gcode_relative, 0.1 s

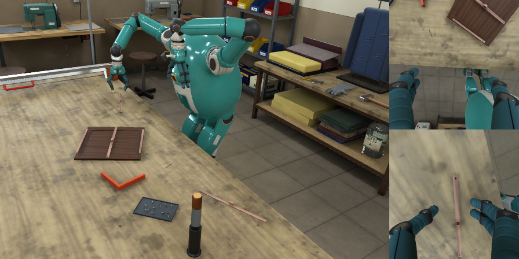R 350 -392 66, 0 0 -100, -93 37 0, 59, tips 0 -39 145, 12 38 146, -12 38 147. L 330 290 339, 0 0 -100, 0 -100 0, 126, tips 0 75 145, 12 -74 147, -12 -74 147. Base. Camera 1108 1598 890, -50 -73 -47, -84 54 5

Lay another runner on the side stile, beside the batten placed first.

T1 G91 G1 X0.0 Y0.0 Z0.0 A0.0 B0.0 C0.0 S43.2
T1 M100 (thumb) 0.0 1.1 0.0
T1 M100 (index) 0.0 1.8 0.0
T1 M100 (middle) 0.0 1.7 0.0
